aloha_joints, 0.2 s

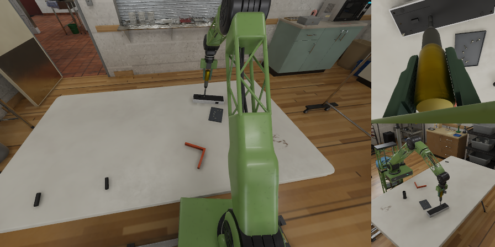R joints -4 46 79 1 64 8, 955 73 199, -14 2 -99, -8 -100 -1, 34. Torso joints 587. Base. Head 2 48. Camera 19 197 747, 67 2 -74, 3 -100 0
[-0.076, 0.795, 1.370, 0.022, 1.123, 0.140, 0.33, 0.587, 0.000, 0.000, 0.000, 0.034, 0.836]

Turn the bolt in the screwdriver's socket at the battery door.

[-0.076, 0.795, 1.370, 0.022, 1.123, 0.140, 0.00, 0.587, 0.000, 0.000, 0.000, 0.034, 0.836]
